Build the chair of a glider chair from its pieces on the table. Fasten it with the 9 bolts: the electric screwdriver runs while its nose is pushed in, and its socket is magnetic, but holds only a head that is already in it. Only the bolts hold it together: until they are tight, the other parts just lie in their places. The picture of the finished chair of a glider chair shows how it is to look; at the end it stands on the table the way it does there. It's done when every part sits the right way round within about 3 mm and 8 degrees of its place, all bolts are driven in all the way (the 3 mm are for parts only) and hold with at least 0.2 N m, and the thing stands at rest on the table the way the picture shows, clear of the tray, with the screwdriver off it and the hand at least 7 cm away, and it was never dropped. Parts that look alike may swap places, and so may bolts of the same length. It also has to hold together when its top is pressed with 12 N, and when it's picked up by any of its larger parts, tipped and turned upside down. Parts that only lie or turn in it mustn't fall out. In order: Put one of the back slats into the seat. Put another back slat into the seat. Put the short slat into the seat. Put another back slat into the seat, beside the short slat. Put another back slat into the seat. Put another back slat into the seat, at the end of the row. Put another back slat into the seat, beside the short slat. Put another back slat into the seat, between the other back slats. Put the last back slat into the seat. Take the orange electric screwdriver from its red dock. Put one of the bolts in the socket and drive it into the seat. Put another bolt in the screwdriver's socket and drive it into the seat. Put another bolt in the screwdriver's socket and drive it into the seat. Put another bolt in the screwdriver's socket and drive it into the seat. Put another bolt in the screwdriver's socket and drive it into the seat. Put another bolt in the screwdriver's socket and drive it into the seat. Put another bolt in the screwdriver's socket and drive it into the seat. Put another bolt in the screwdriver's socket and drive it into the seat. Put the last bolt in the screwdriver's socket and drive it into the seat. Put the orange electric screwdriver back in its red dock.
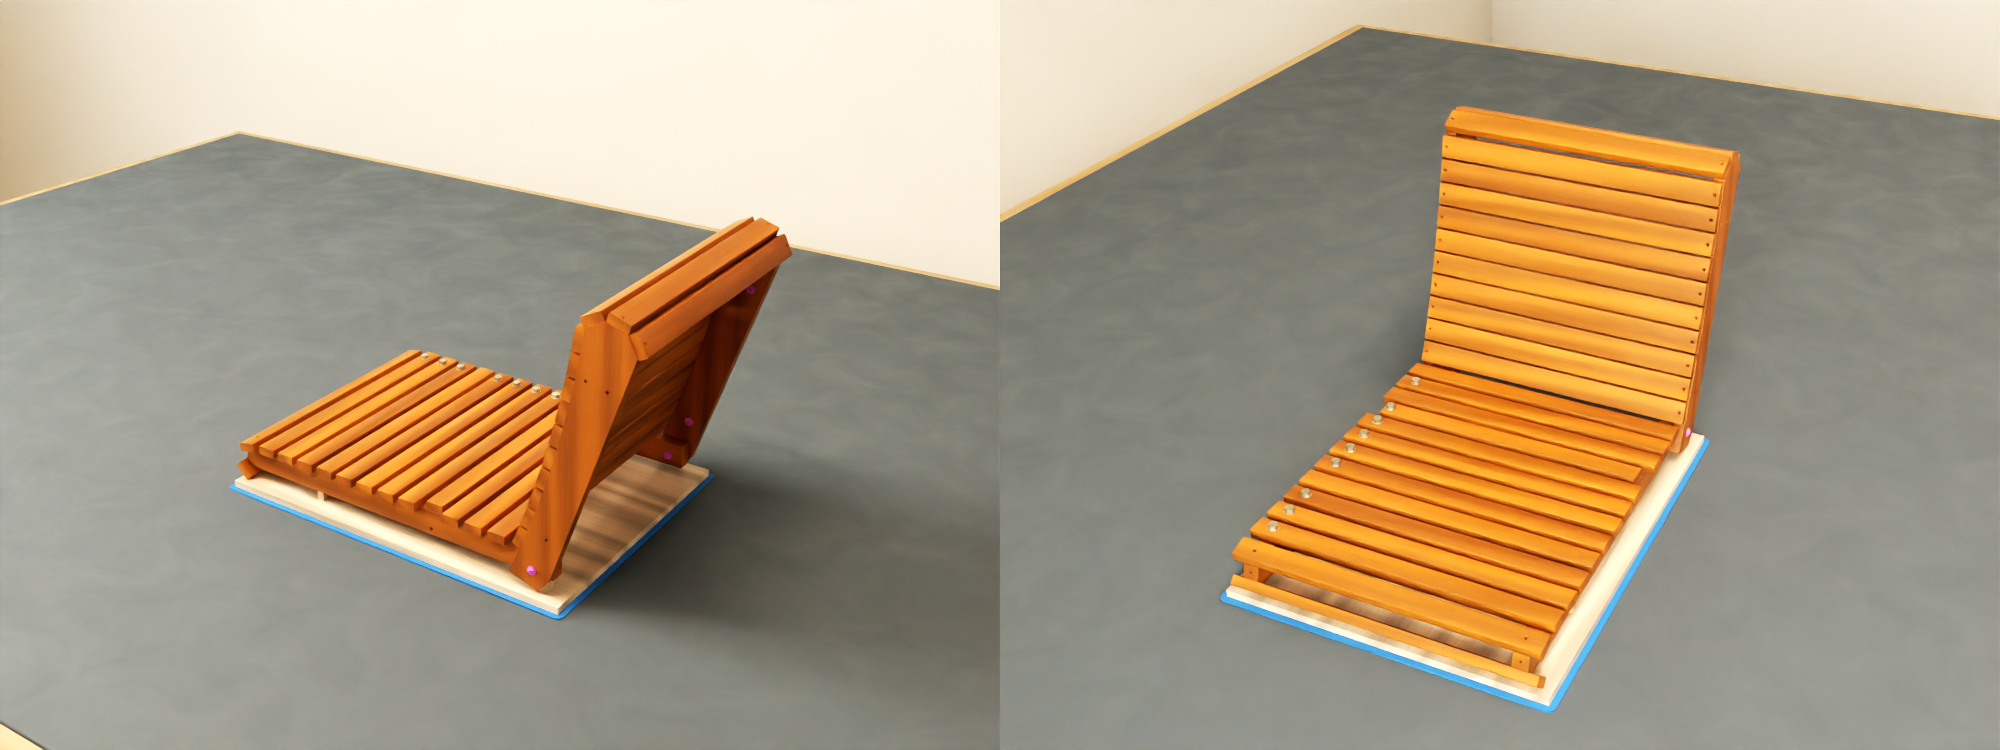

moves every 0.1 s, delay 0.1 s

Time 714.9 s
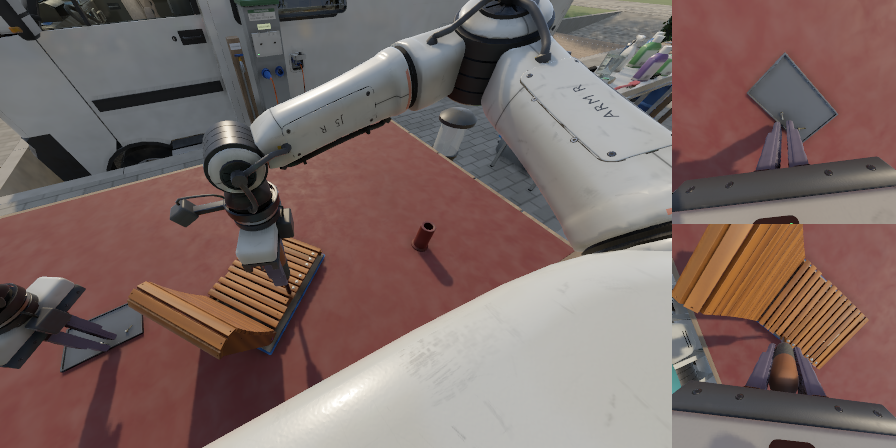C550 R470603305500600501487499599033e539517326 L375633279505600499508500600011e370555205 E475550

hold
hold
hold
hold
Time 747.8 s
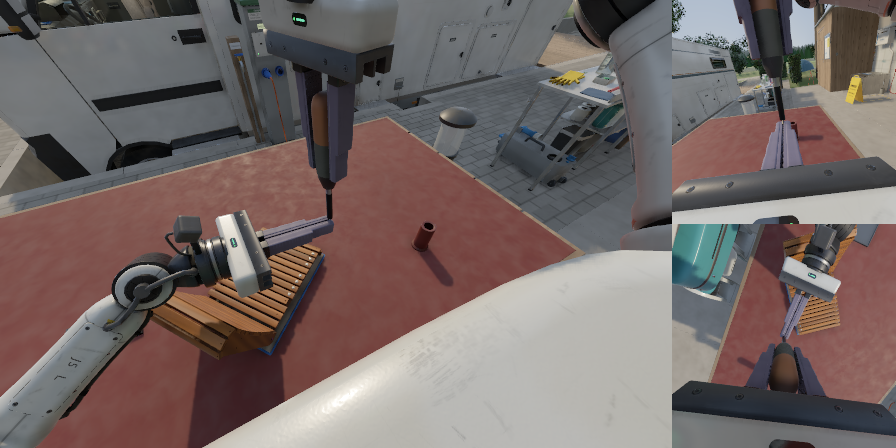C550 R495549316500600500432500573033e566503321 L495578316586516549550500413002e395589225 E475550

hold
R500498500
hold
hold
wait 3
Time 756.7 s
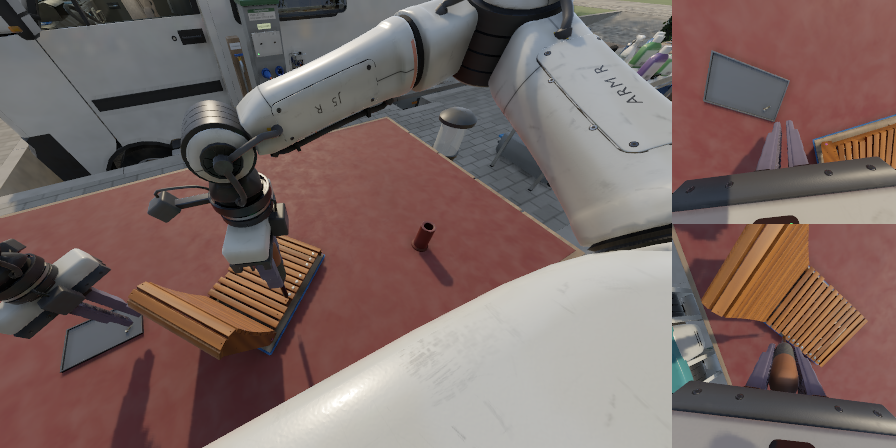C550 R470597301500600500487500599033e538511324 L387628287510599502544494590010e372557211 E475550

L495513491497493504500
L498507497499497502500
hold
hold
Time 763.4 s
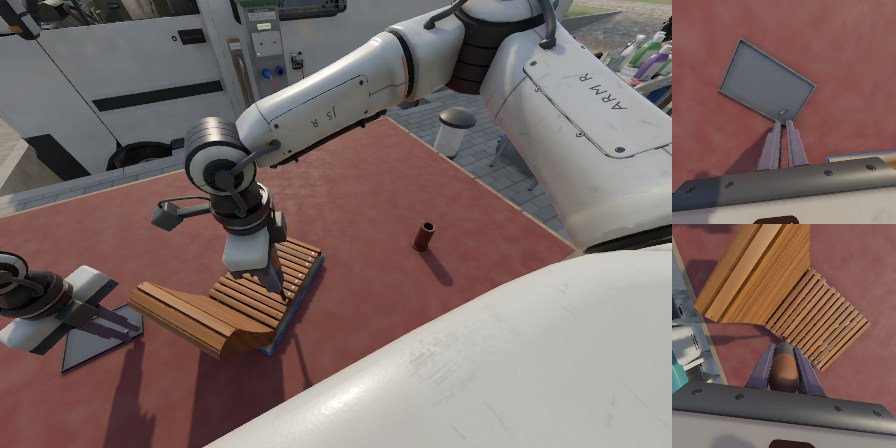C550 R468601300500600500487500599033e536513324 L385633284505600498535500594010e372558211 E475550

hold
hold
R500499500
hold
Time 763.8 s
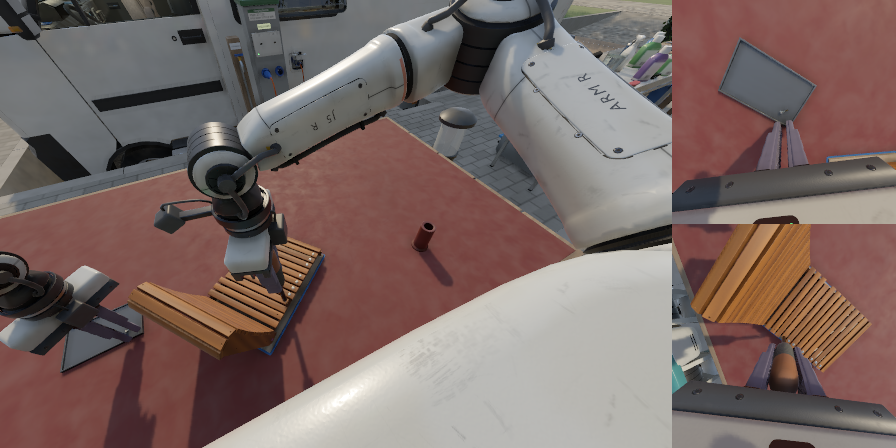C550 R468602300500600500487500599033e536513324 L385633284505600498535500594010e372559211 E475550

hold
hold
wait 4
R500501500
R500504500
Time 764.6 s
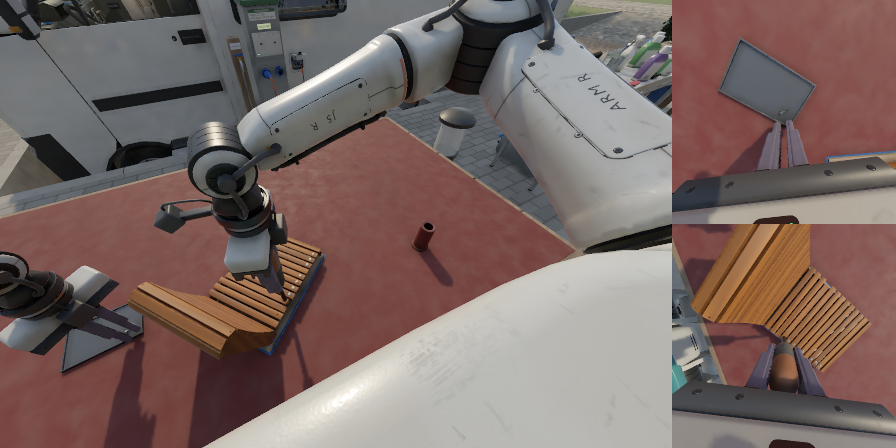C550 R468602300499600500487500599033e536513324 L385633284505600498535500594010e372559211 E475550

R500504499
R500504500
R501505500
R501506500
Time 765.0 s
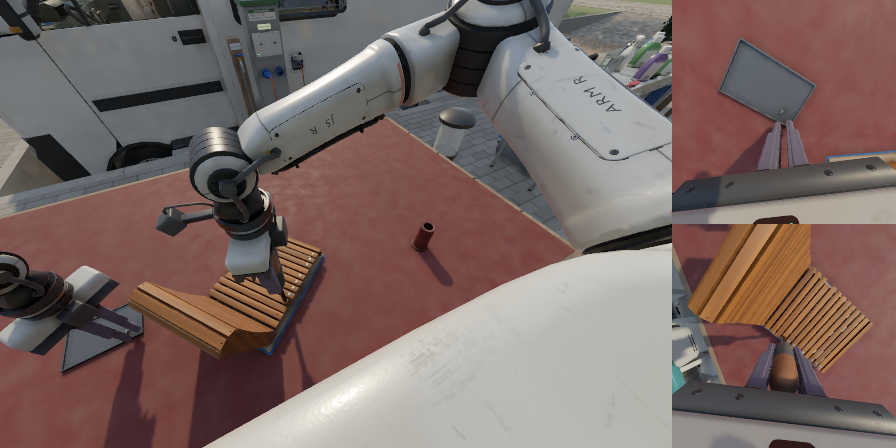C550 R468603300500600500487500599033e536514324 L385633284505600498535500594010e372559211 E475550

hold
L500500500
hold
R501504500
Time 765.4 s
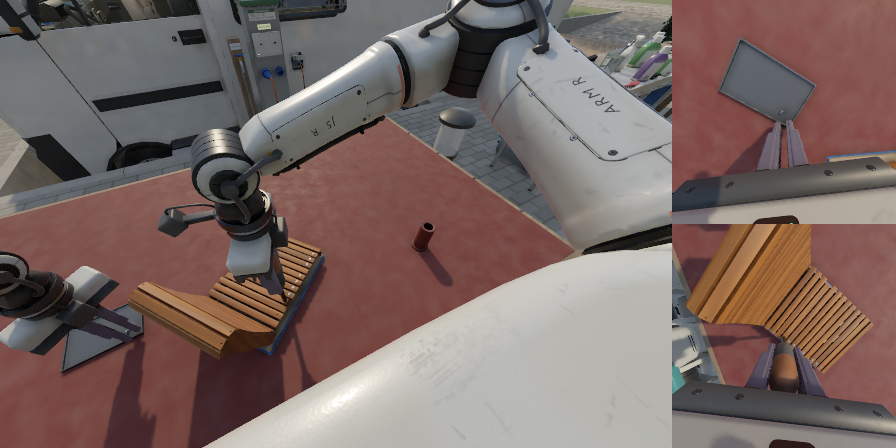C550 R468604300499600500487500599033e536514325 L385633284505600498535500594010e372559211 E475550

R501504501
R502504501
R501504500
hold
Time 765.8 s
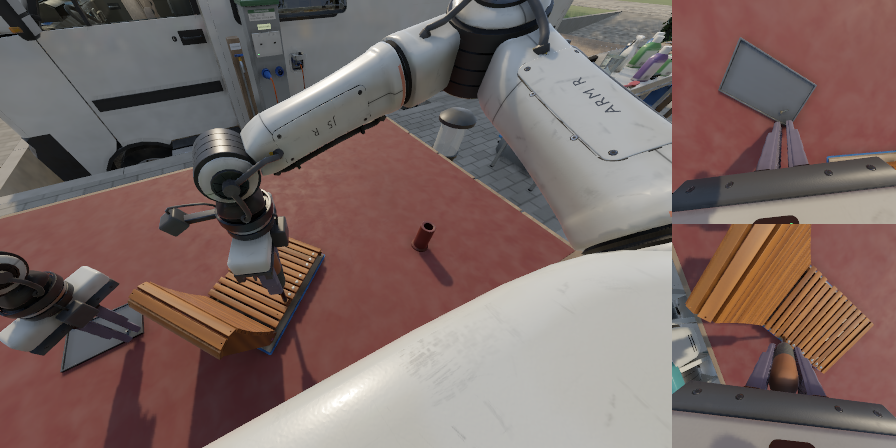C550 R469604301499600500487500599033e536514325 L385633284505600498535500594010e372559211 E475550

R500504499
hold
R500504500
hold
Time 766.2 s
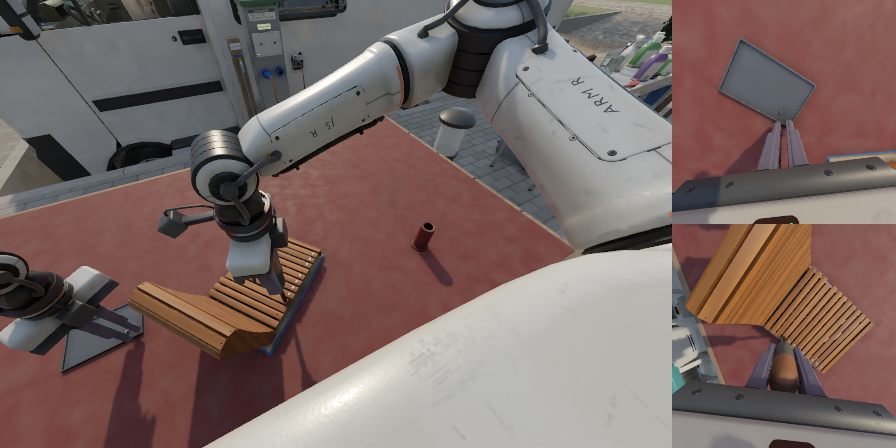C550 R468604300500600500487500599033e535514325 L385633284505600498535500594010e372559211 E475550

hold
R501504500
R501505500
hold
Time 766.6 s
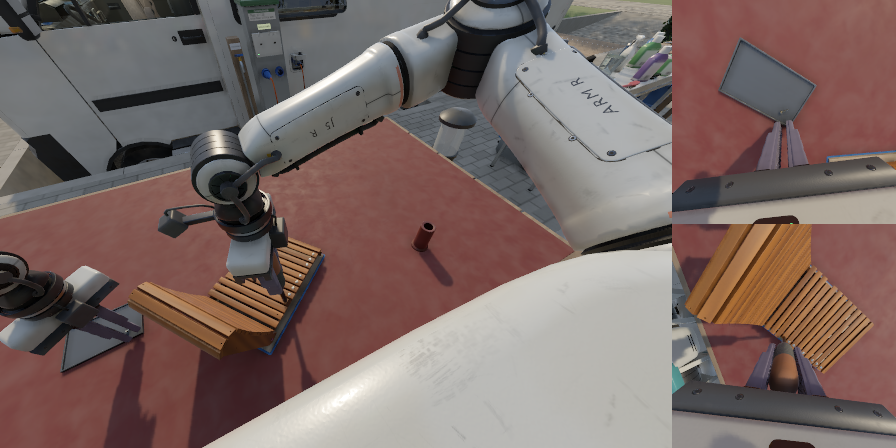C550 R468604300500600500487500599033e536514325 L385633284505600498535500594010e372559211 E475550

hold
hold
R501504500
hold
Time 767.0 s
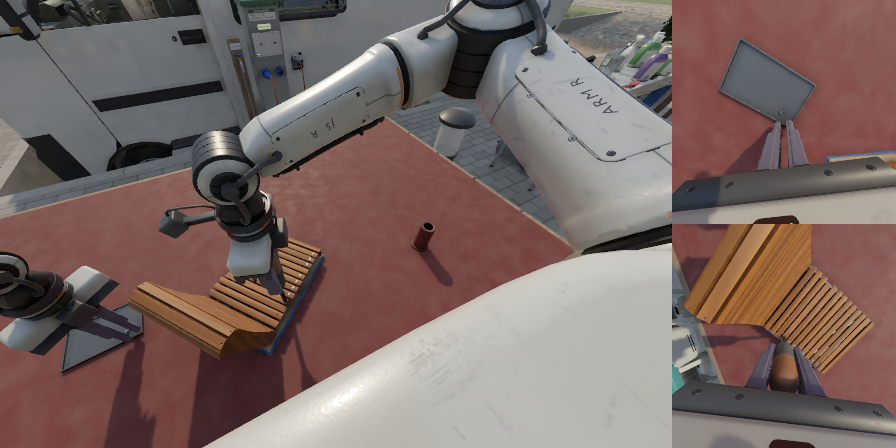C550 R468604300500600500487500599033e536515325 L385633284505600498535500594010e372559211 E475550

hold
hold
hold
hold
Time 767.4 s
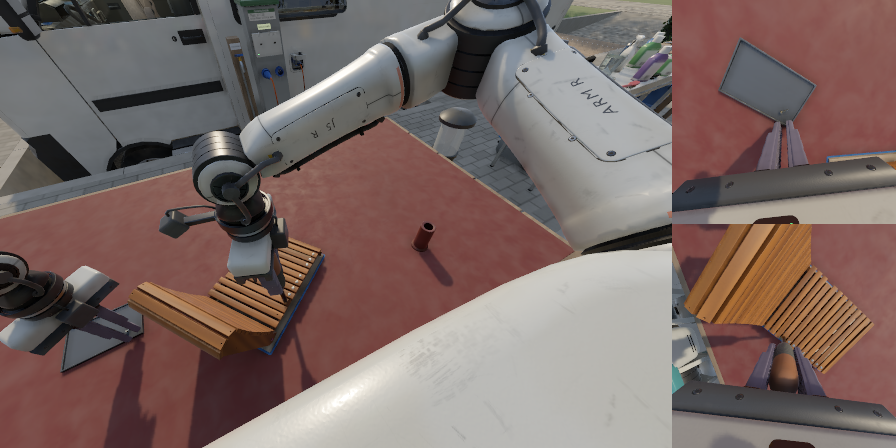C550 R468604300499600500487500599033e536515325 L385633284505600498535500594010e372559211 E475550

hold
hold
hold
hold
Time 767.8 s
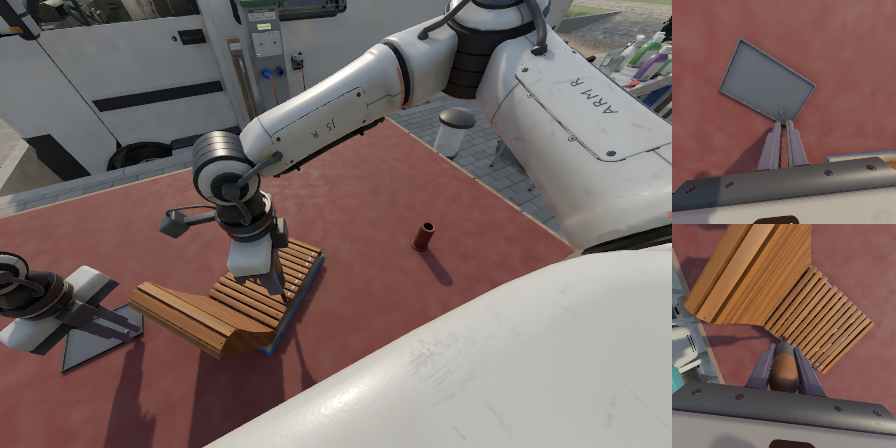C550 R468604300499600500487500599033e536515325 L385633284505600498535500594010e372559211 E475550

hold
hold
R501504500
R501505500
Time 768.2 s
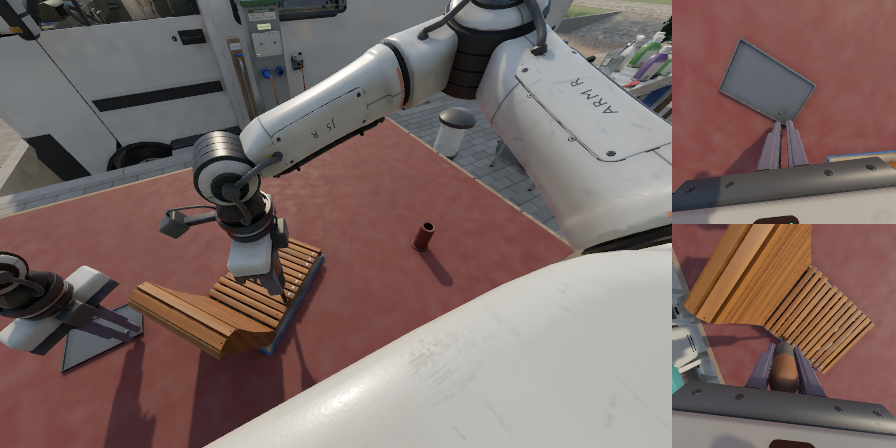C550 R468604300499600500487500599033e536515325 L385633284505600498535500594010e372559211 E475550

R501506500
hold
R501505500
R501505500
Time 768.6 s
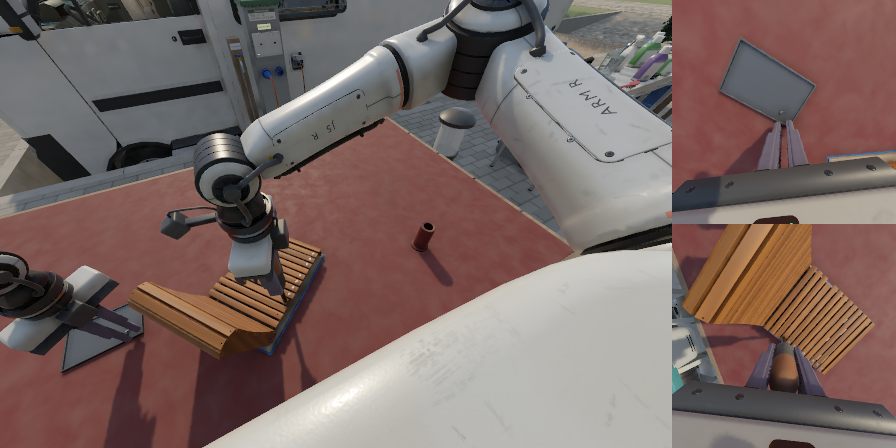C550 R468605300499600500487500599033e536515325 L385633284505600498535500594010e372559211 E475550

hold
hold
hold
hold
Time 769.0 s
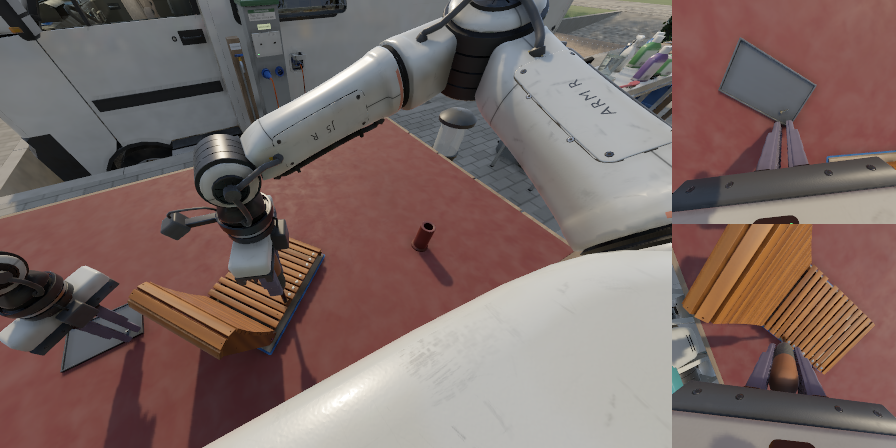C550 R468605300499600500487500599033e536515325 L385633284505600498535500594010e372559211 E475550

hold
hold
hold
hold
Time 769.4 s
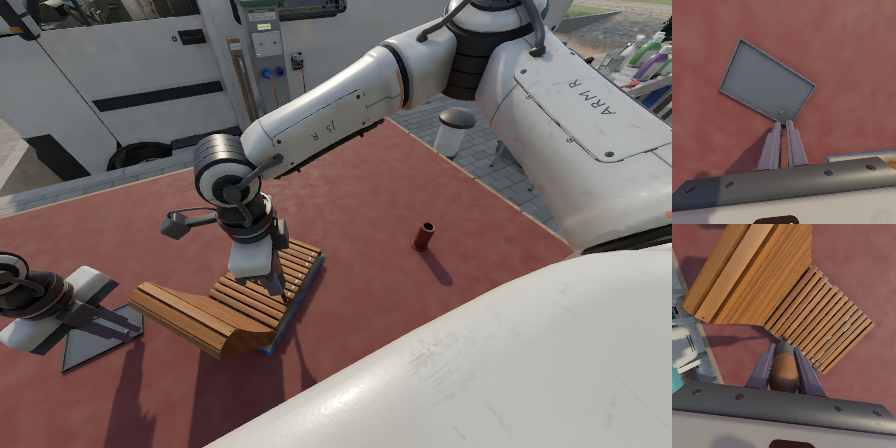C550 R468605300499600500487500599033e536515325 L385633284505600498535500594010e372559211 E475550

hold
hold
hold
hold
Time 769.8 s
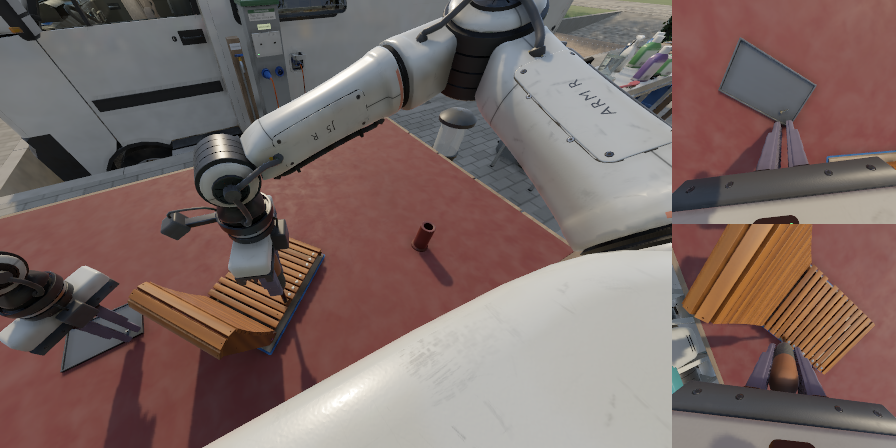C550 R468605300499600500487500599033e536515325 L385633284505600498535500594010e372559211 E475550

hold
hold
hold
hold
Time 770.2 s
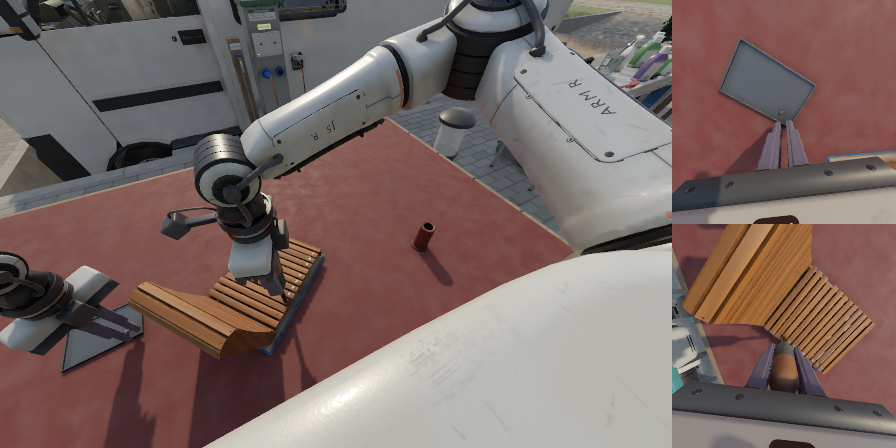C550 R468605300499600500487500599033e536515325 L385633284505600498535500594010e372559211 E475550

hold
hold
hold
hold
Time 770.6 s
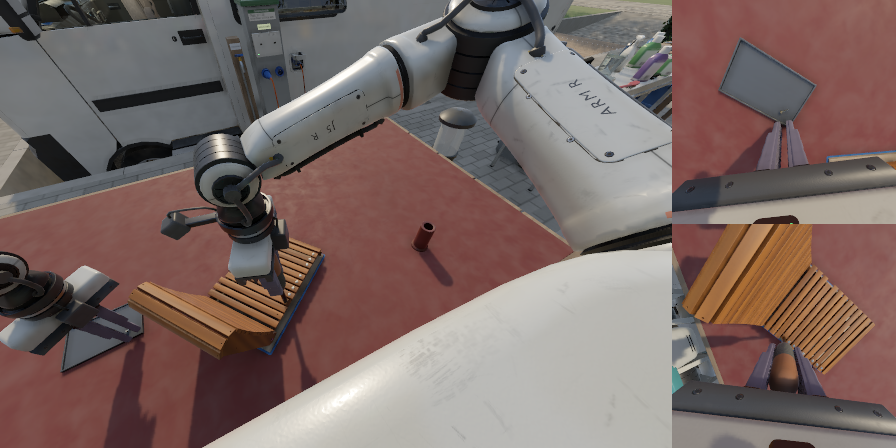C550 R468605300499600500487500599033e536515325 L385633284505600498535500594010e372559211 E475550

hold
hold
hold
hold
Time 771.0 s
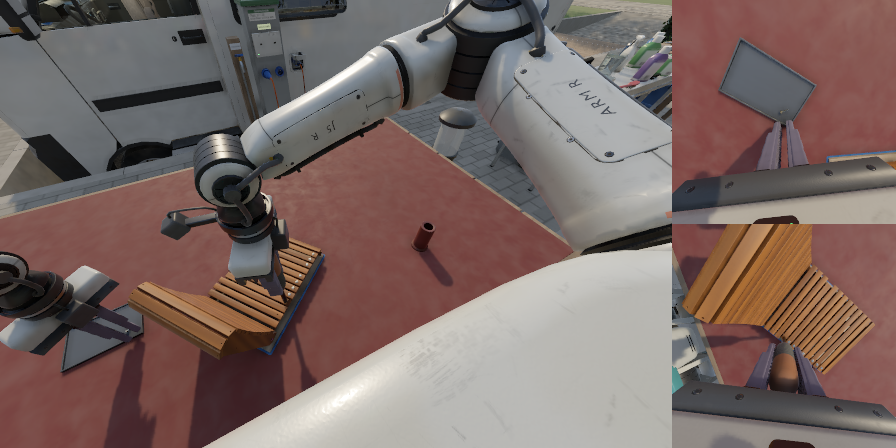C550 R468605300499600500487500599033e536515325 L385633284505600498535500594010e372559211 E475550

hold
hold
hold
hold
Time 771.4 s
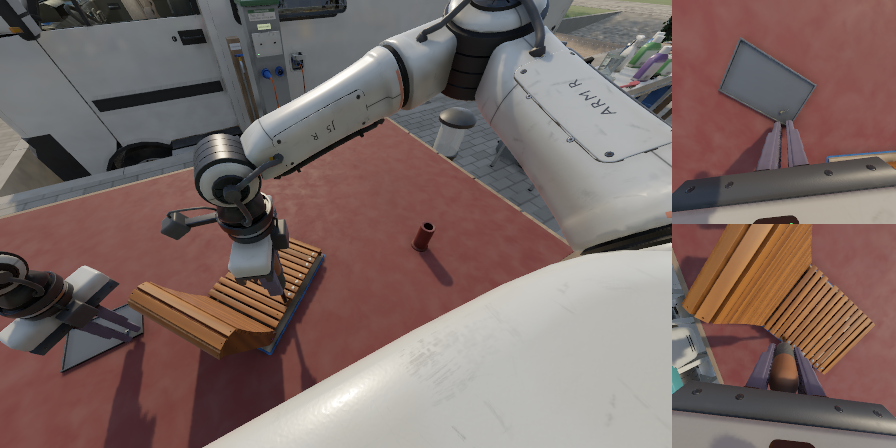C550 R468605300499600500487500599033e536515325 L385633284505600498535500594010e372559211 E475550

hold
hold
hold
hold
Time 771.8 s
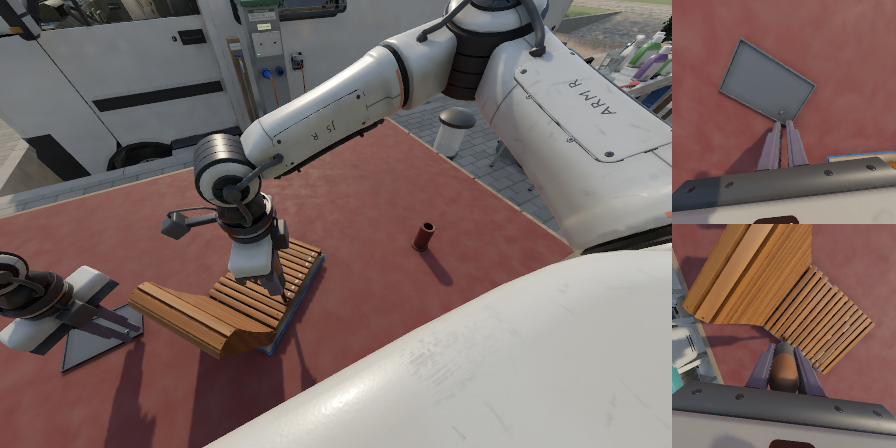C550 R468605300499600500487500599033e536515325 L385633284505600498535500594010e372559211 E475550

hold
hold
hold
hold
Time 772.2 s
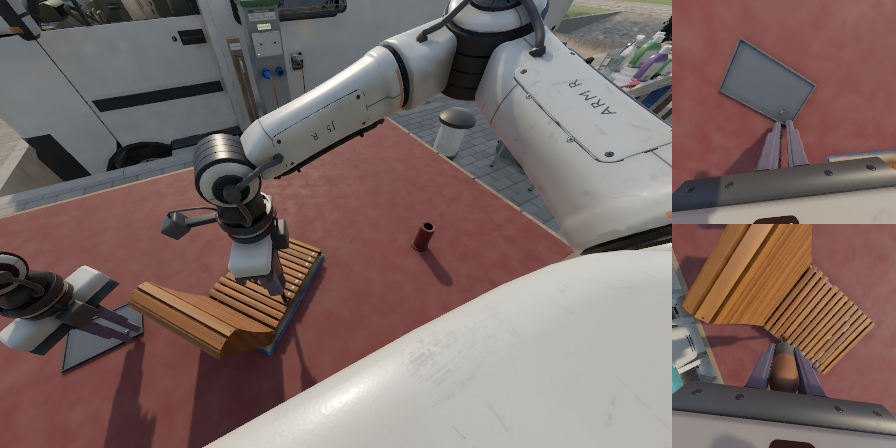C550 R468605300499600500487500599033e536515325 L385633284505600498535500594010e372559211 E475550

hold
hold
hold
hold
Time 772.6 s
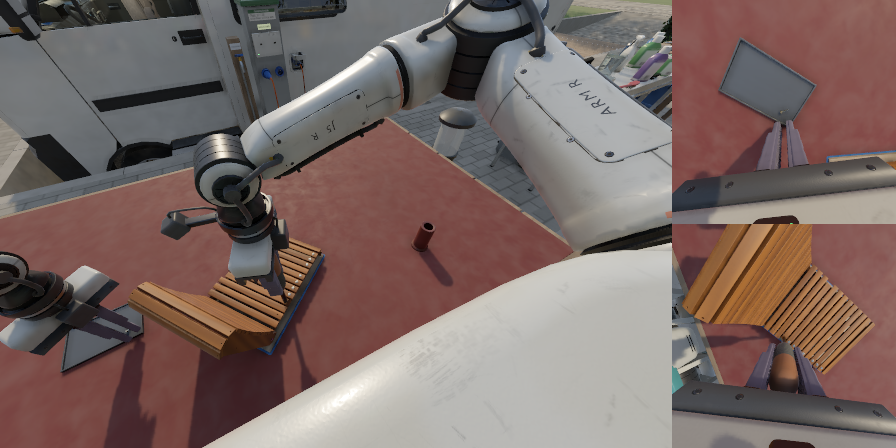C550 R468605300499600500487500599033e536515325 L385633284505600498535500594010e372559211 E475550

hold
hold
hold
hold
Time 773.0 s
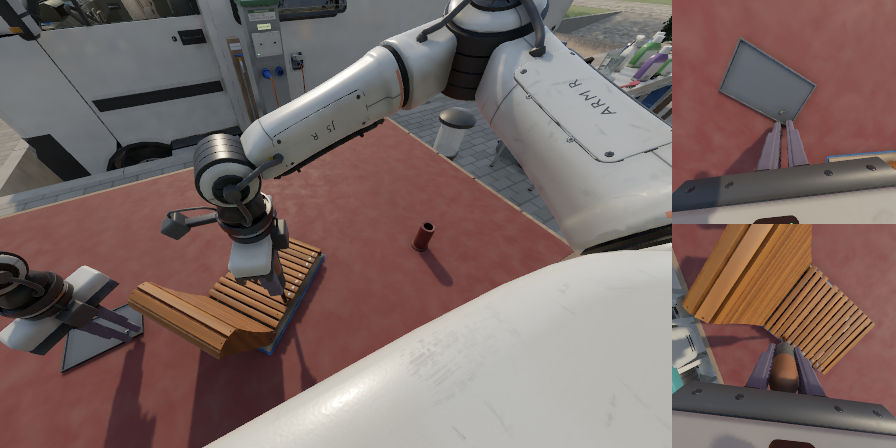C550 R468605300499600500487500599033e536515325 L385633284505600498535500594010e372559211 E475550

hold
hold
hold
hold
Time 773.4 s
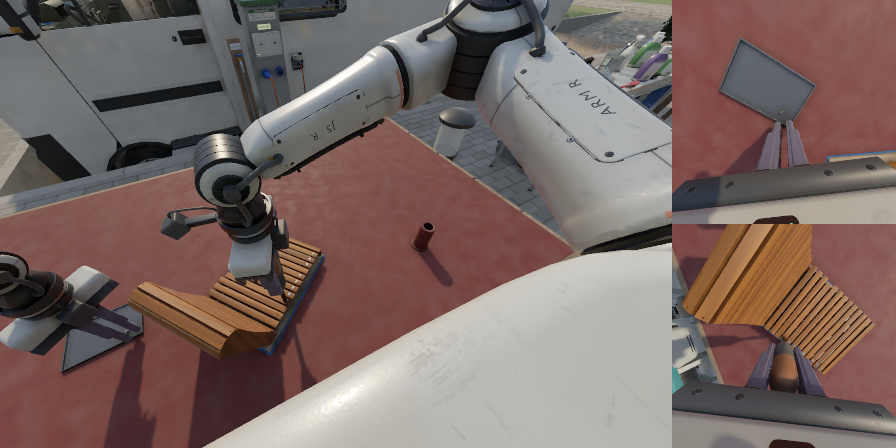C550 R468605300499600500487500599033e536515325 L385633284505600498535500594010e372559211 E475550

hold
hold
hold
hold
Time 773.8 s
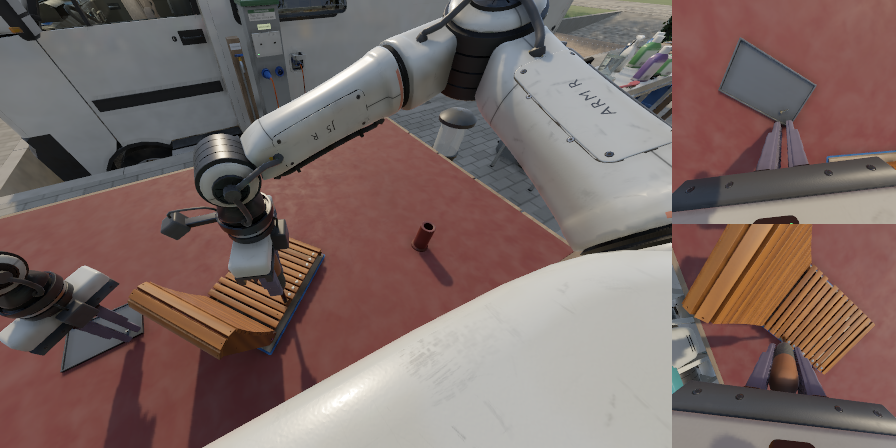C550 R468605300499600500487500599033e536515325 L385633284505600498535500594010e372559211 E475550

hold
hold
hold
hold
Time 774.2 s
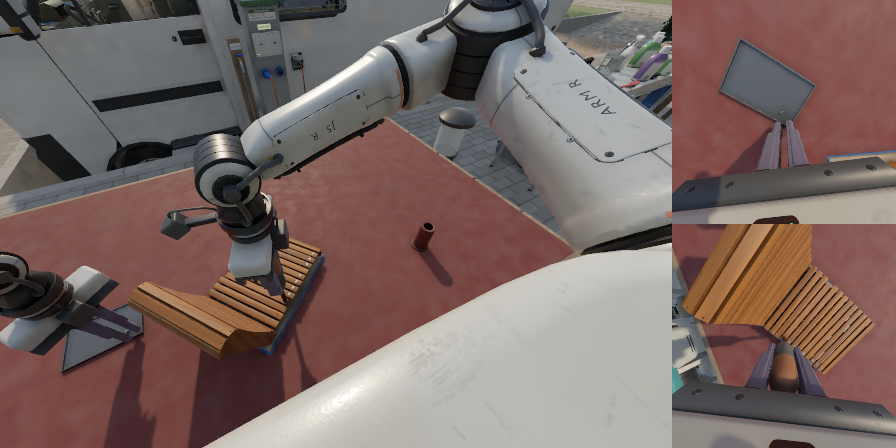C550 R468605300499600500487500599033e536515325 L385633284505600498535500594010e372559211 E475550

hold
hold
hold
hold
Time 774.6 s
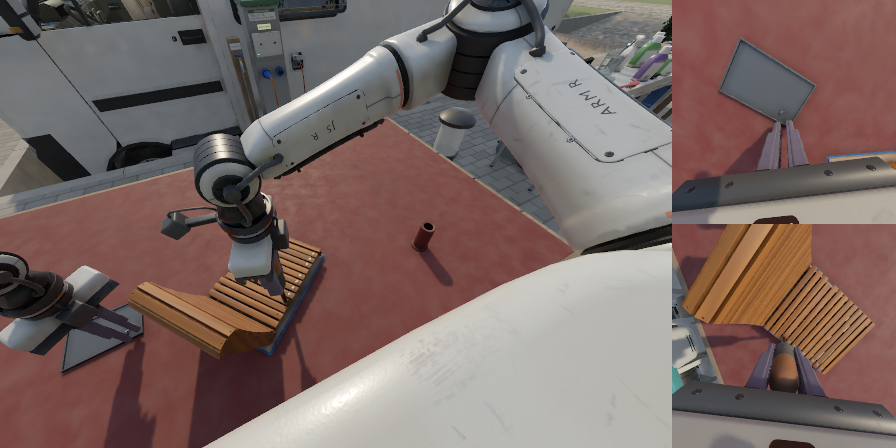C550 R468605300499600500487500599033e536515325 L385633284505600498535500594010e372559211 E475550

hold
hold
hold
hold
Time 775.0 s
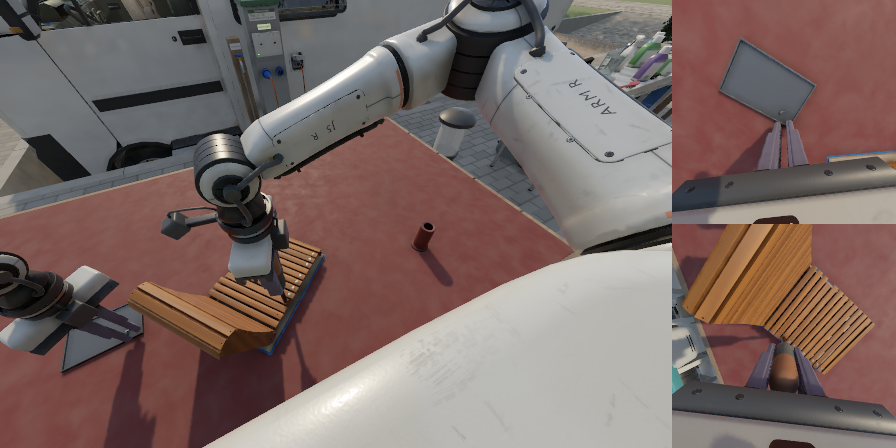C550 R468605300499600500487500599033e536515325 L385633284505600498535500594010e372559211 E475550

hold
hold
hold
hold
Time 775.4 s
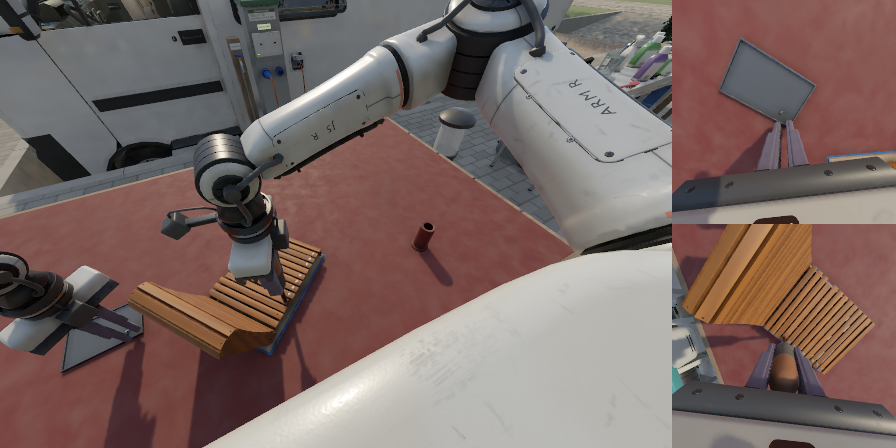C550 R468605300499600500487500599033e536515325 L385633284505600498535500594010e372559211 E475550

hold
hold
hold
hold
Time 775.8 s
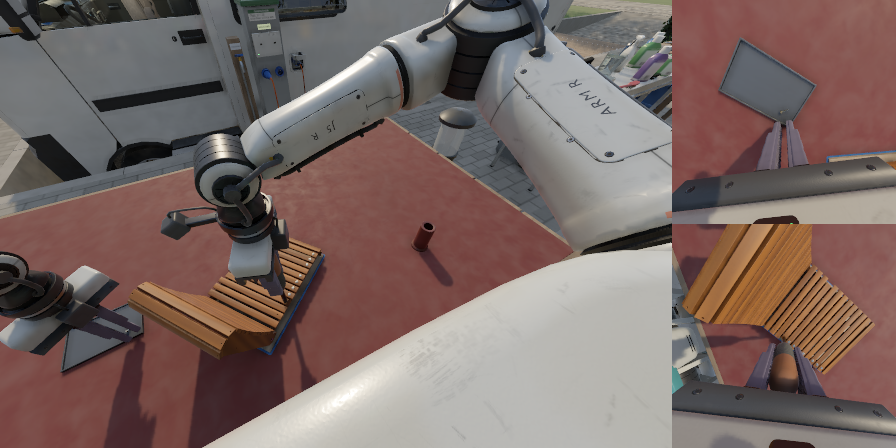C550 R468605300499600500487500599033e536515325 L385633284505600498535500594010e372559211 E475550

hold
hold
L500500500500500500503
L498499502500500501503
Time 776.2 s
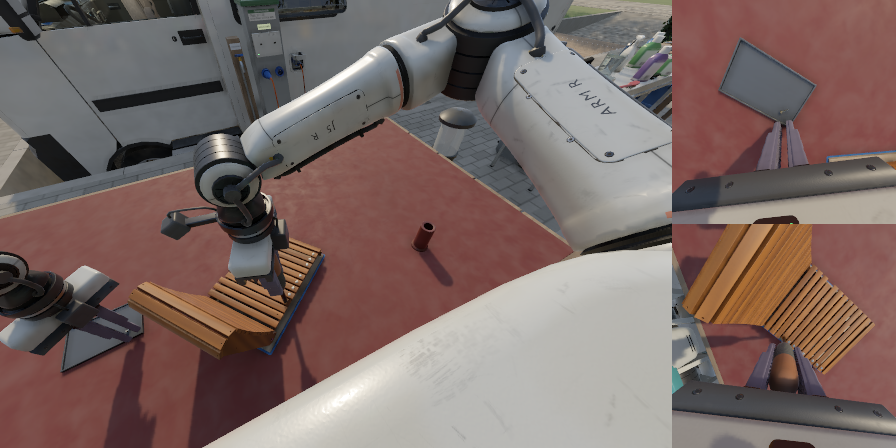C550 R468605300499600500487500599033e536515325 L385633284505600498535500594010e372559211 E475550

L496497504500500501490
L494498506500499502500
L492501507501498503500
L493504506
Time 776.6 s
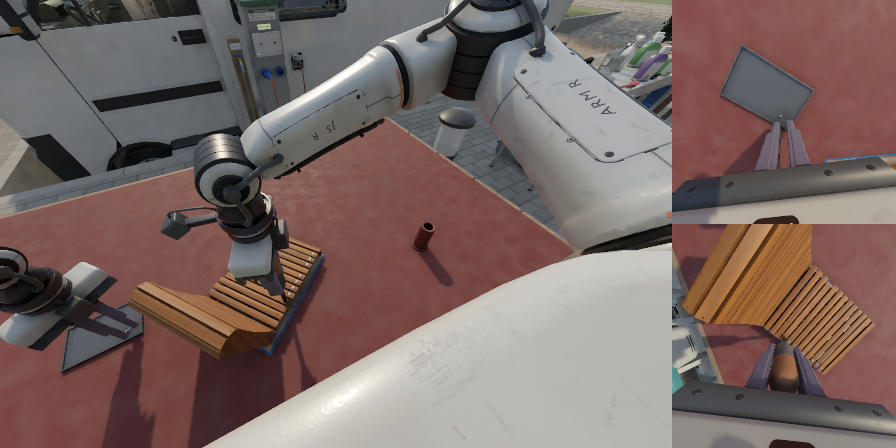C550 R468605300499600500487500599033e536515325 L383633286502600499533500594013e372558212 E475550

L496506504501499502500
L498506502
L499505500
L499504500
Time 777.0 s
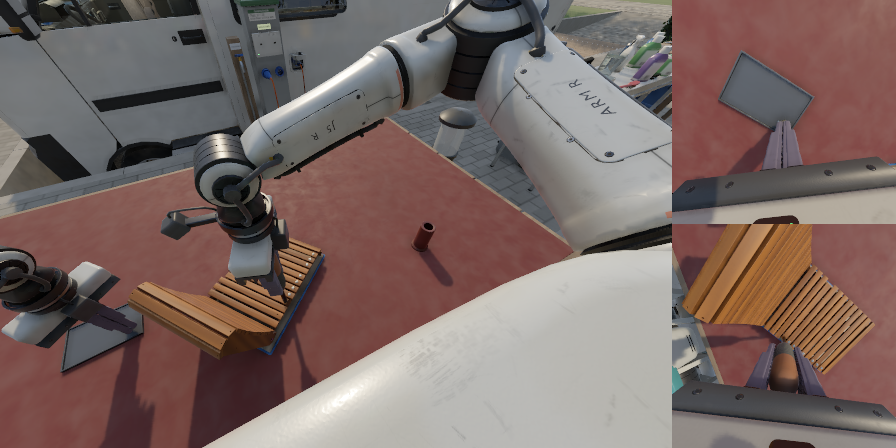C550 R468605300499600500487500599033e536515325 L382635287500600500532500595000e372559213 E475550

L499504500
L499503501
L498502501
L496501502
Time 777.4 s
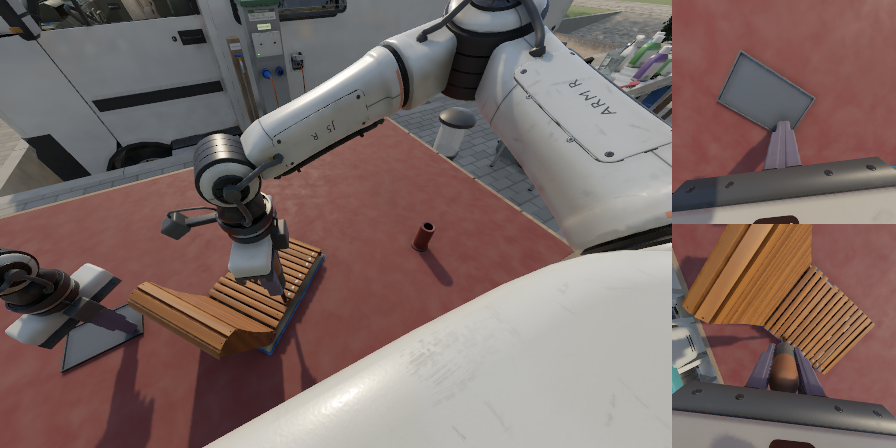C550 R468605300499600500487500599033e536515325 L381636287500600500532500595000e373560213 E475550

L493501503
L491501504
L490501504
L491501503
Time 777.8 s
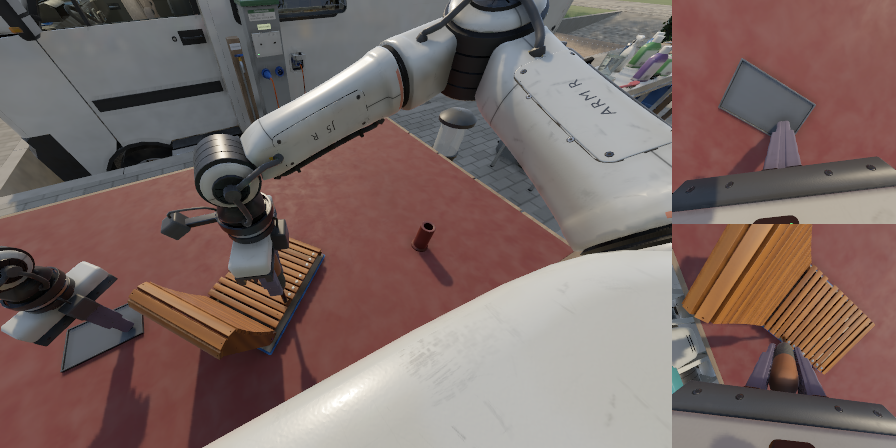C550 R468605300499600500487500599033e536515325 L378636288500600500533500595000e373560214 E475550

L492501503
L495500502
L498499501
L499497501
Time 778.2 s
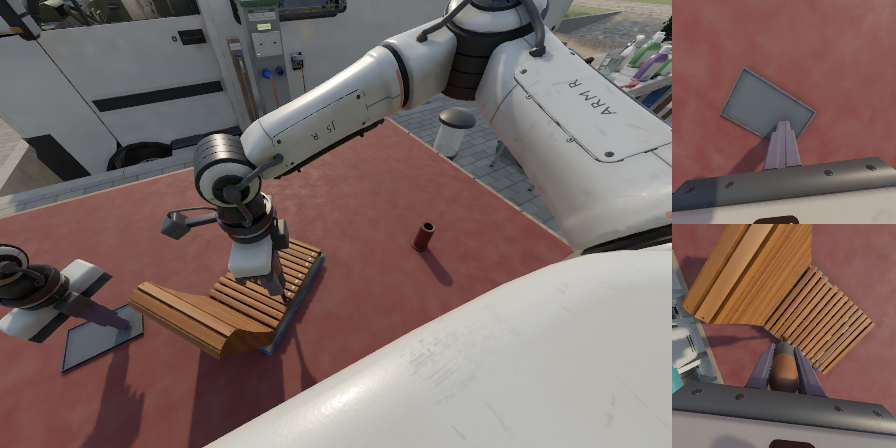C550 R468605300499600500487500599033e536515325 L375636289500600500532500595000e373559215 E475550

L500495501
L500496500500503500500
L500498500500507500500
L500499500500513500500
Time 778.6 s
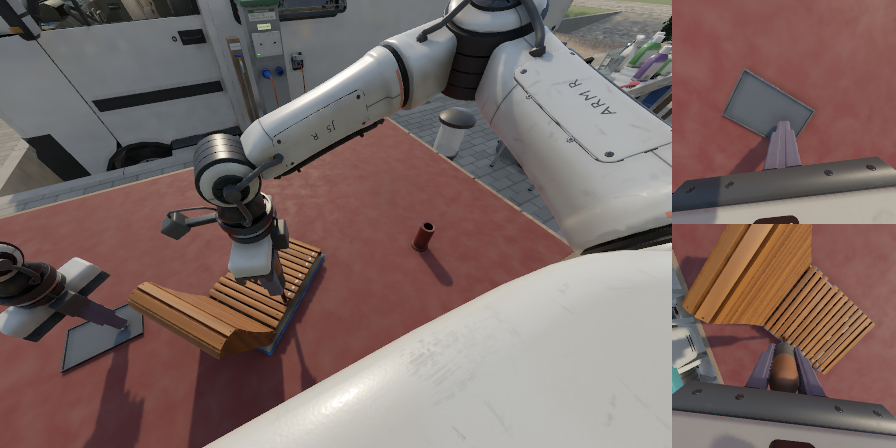C550 R468605300499600500487500599033e536515325 L375634289500600500536500593000e373559215 E475550

L500498501500520500500
L500497501500527500500
L500497500500531500514
L500497500501533500507
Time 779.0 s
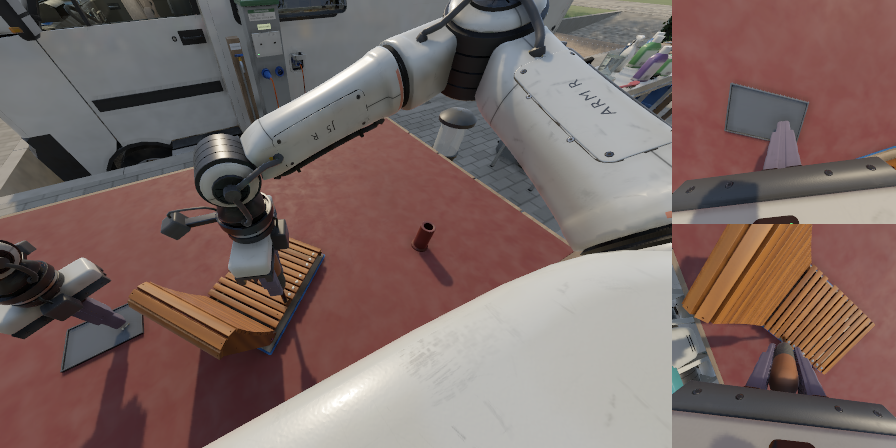C550 R468605300499600500487500599033e536515325 L375633289500600500569500573000e372558215 E475550

L500497501501533500500
L500497501500533501500
L500497500500533501494
L501497500500533500500
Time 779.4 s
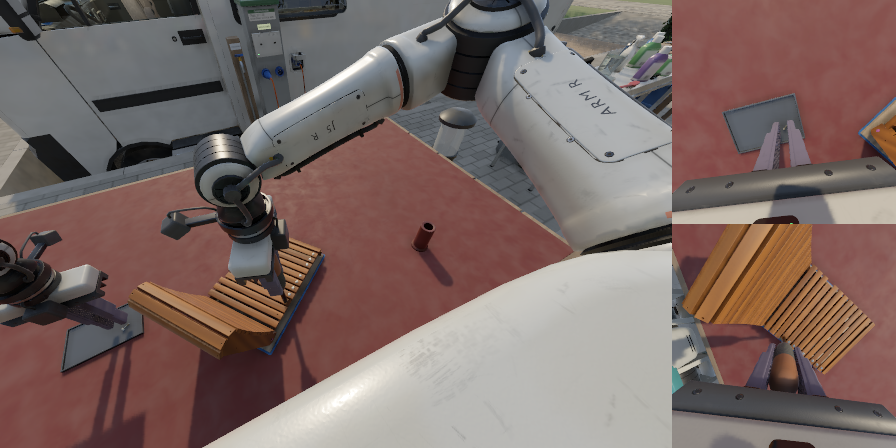C550 R468605300499600500487500599033e536515325 L375631290499600501595500530004e372556214 E475550

L501497501500533500500
L501497501500533500500
L501497500500533500503
L501497500501533501500
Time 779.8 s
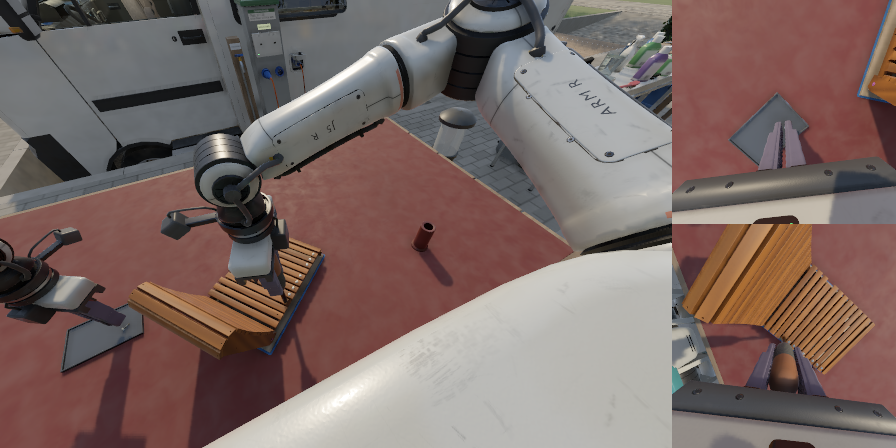C550 R468605300499600500487500599033e536515325 L376630290500600501599500487008e372556214 E475550

L501497501501533501500
L501497501500533501500
L502498502500533501500
L502498502500533500500
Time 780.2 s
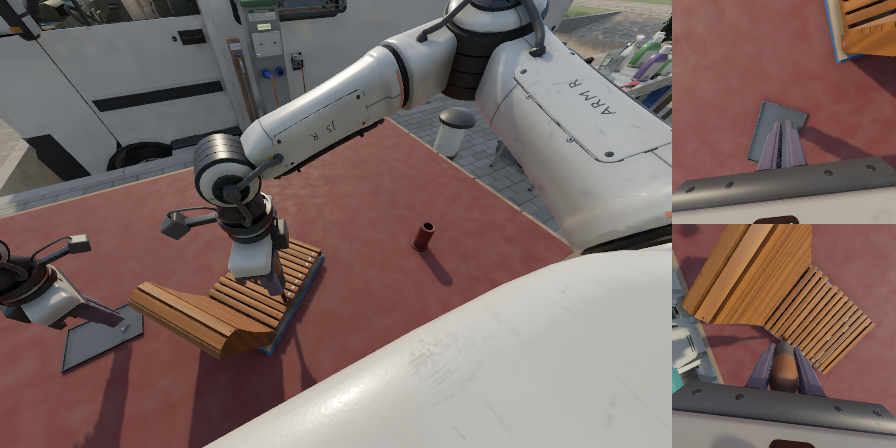C550 R468605300499600500487500599033e536515325 L377629290499600502581502441008e371554214 E475550

L502498502500533500505
L503499501500533501500
L503500501500533501500
L502500502500533501500e499495501
